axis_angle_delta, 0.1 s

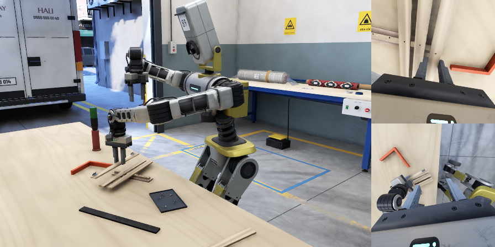R 336 -173 1070, 1 0 -100, -86 -50 0, 64. L 459 -40 815, 0 0 -100, 68 -73 0, 26. Base. Camera 666 1271 1306, -36 -90 -24, -93 37 -1

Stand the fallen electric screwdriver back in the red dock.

right position: 0.0 0.0 0.0
left position: -0.1 0.3 -1.6; rotation: -0.29 -0.04 0.96 0.3; gripper: 1.6
base: 0.0 0.0 0.0
